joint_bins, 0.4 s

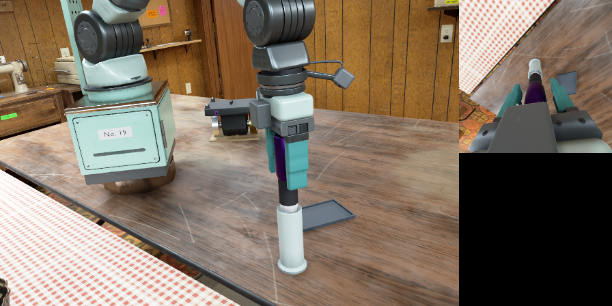R joints 39 46 -17 94 18 43 102, 329 -440 170, 0 0 -100, -23 97 0, 60. Camera 243 -975 408, 0 94 -35, 99 -4 -10

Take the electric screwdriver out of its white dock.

128 129 128 128 129 127 128 54
